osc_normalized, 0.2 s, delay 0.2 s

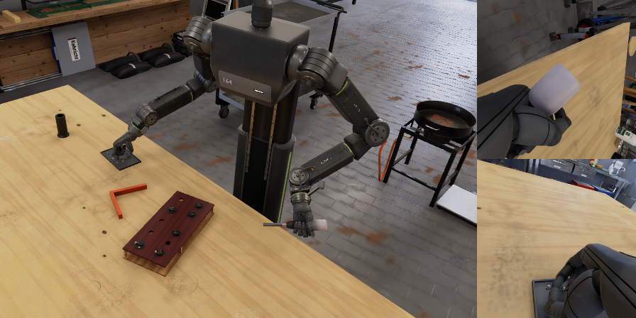R 270 -417 784, 29 24 -93, 63 -78 0, 0, tips 15 33 91, 16 44 92, 6 36 59, -8 34 53, -18 33 47. L 308 352 857, 95 30 12, 2 -43 90, 0, tips 29 -53 86, 16 -30 59, 5 -29 59, -7 -25 55, -18 -25 53. Base. Camera 1280 594 1787, -73 -37 -57, -50 86 8

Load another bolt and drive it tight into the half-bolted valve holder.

[0.057, 0.206, 0.041, 0.085, 0.006, 0.074, 1.00, 0.000, 0.000, 0.000, 0.000, 0.000, 0.000, 0.000, 0.000, 0.000, 0.000, 0.000, 0.000, 0.000, 0.000, 0.000, 0.008, -0.031, -0.045, 0.000, 0.000, 0.000, 1.00, 0.000, 0.000, 0.000, 0.000, 0.000, 0.000, 0.000, 0.000, 0.000, 0.000, 0.000, 0.000, -0.005, 0.000, 0.006, 0.000, 0.000, 0.000]
